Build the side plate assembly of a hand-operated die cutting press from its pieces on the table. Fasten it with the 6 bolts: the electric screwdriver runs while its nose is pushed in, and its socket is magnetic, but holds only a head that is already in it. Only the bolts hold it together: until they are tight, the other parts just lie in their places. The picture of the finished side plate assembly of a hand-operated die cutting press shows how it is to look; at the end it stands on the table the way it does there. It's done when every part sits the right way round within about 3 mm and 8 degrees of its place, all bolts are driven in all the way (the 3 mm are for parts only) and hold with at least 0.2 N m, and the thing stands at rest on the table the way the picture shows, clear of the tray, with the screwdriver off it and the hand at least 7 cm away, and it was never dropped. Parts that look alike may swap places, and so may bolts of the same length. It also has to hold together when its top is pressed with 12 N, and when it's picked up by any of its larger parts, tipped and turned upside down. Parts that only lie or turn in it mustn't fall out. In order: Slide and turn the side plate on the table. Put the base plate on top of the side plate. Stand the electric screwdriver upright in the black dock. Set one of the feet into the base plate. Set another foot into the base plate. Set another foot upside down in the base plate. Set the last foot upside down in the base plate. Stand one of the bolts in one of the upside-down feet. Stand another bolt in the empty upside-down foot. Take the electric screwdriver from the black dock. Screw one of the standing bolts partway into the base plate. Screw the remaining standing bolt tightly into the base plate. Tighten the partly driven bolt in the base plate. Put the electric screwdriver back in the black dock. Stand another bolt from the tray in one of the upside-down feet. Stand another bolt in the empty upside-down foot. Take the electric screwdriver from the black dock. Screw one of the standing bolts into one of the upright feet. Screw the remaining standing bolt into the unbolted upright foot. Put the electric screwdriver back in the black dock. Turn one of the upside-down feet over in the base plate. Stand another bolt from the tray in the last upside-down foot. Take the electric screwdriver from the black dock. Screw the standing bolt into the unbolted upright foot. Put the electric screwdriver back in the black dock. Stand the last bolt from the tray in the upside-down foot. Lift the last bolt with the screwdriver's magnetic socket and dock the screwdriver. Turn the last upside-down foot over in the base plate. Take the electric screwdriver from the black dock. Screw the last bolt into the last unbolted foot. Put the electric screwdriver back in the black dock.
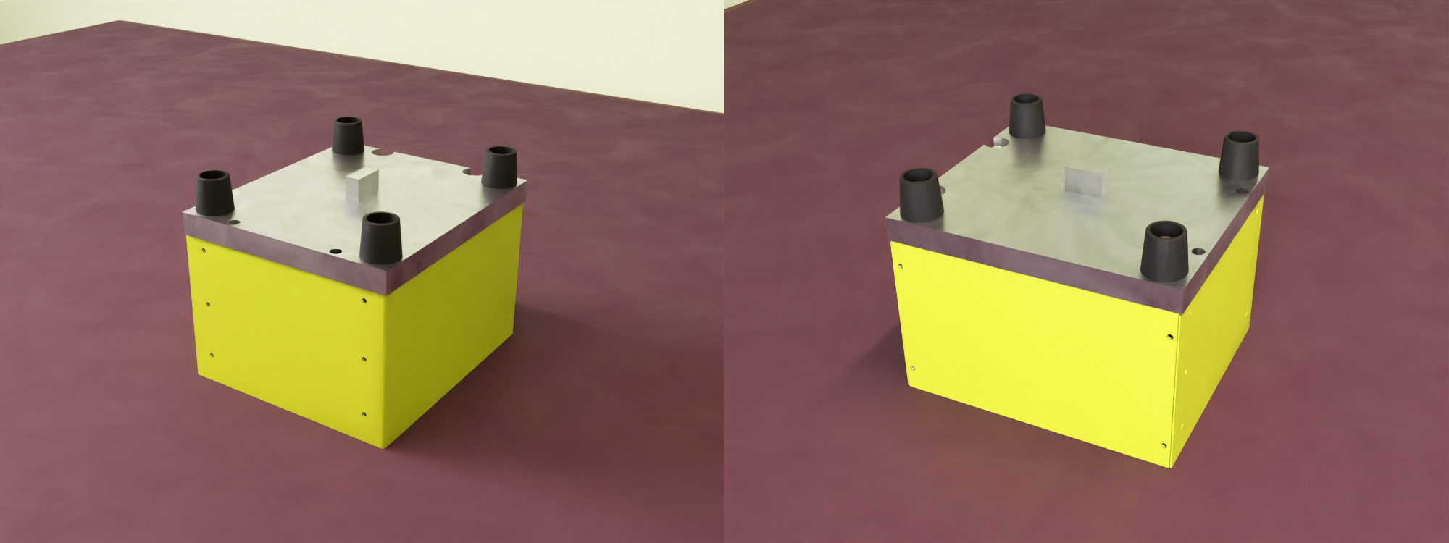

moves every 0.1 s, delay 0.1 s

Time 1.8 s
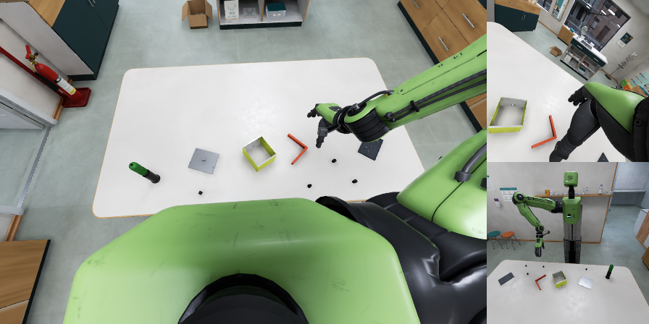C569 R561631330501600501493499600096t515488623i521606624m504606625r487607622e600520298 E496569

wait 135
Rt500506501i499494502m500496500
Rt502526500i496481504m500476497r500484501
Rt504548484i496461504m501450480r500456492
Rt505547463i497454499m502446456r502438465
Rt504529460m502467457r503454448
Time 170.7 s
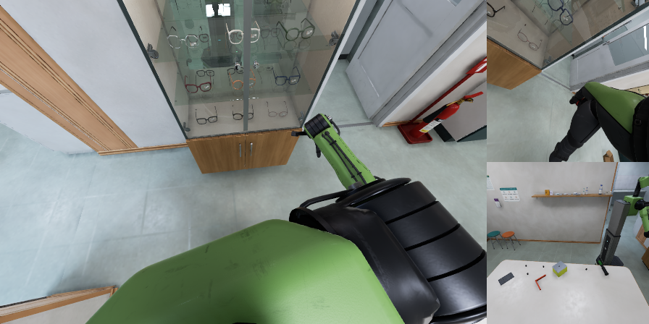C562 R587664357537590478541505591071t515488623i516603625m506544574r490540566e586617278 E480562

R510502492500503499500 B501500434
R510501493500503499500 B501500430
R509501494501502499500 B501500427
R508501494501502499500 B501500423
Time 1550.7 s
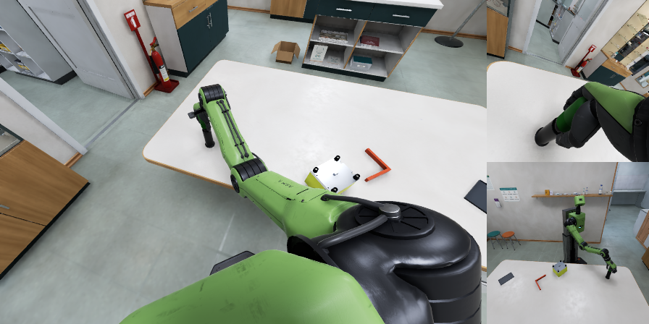C556 R459638391502600503443499582048t515514625i524577626m507578625r490542560e505608309 E478556

Rt500497500i499505500m499504500r500499505
Rt500491500i500510500m500510500r500499504
Ri500509500m500509500
Rt500495500
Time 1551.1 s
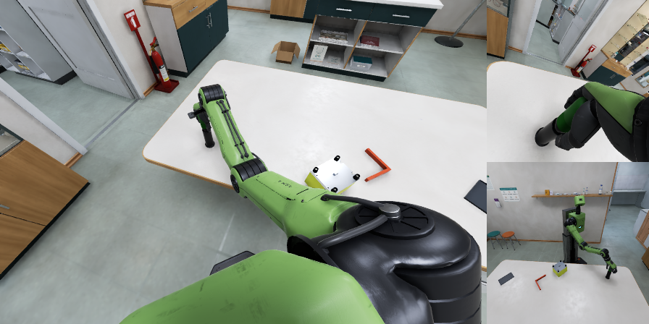C556 R459638391502600503443499582060t515509625i524584626m506584625r490541565e505608309 E478556

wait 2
R500502499
R501499499
R501495499
R500487501500500500500
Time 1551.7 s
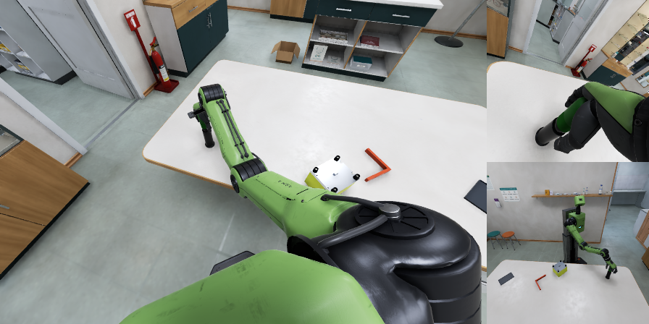C556 R459637391502600502443499582066t515506625i524587626m506587625r490541566e505608308 E478556

R499479501
R500471500
R501466499
R501462500
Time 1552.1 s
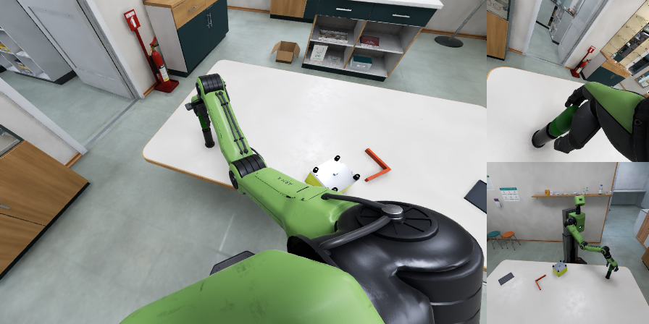C556 R459628391502600503443499582066t515506625i524587626m506587625r490541566e504606310 E478556

R501464500
R501472499
R501482499
R500492499
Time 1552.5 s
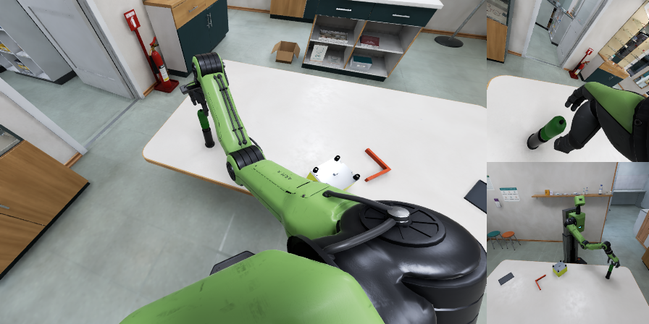C556 R459614391502600503443499582066t515506625i524587626m506587625r490541566e503601314 E478556

hold
hold
R500500500
hold
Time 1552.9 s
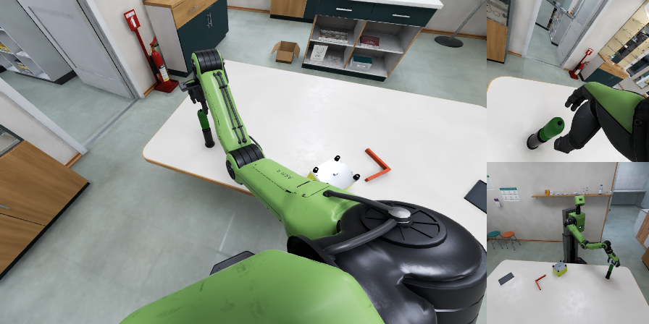C556 R459613391502600503443499582066t515506625i524587626m506587625r490541566e502600314 E478556

hold
hold
hold
hold
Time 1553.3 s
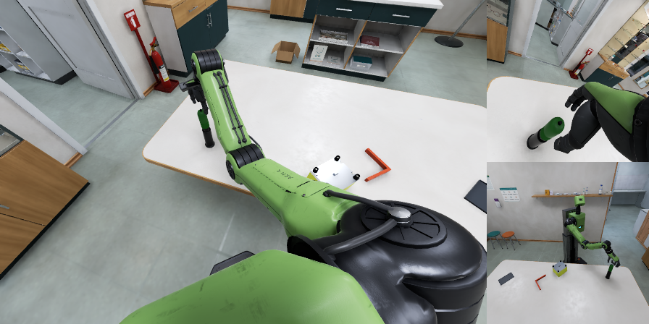C556 R459613391502600503443499582066t515506625i524587626m506587625r490541566e502600314 E478556

done
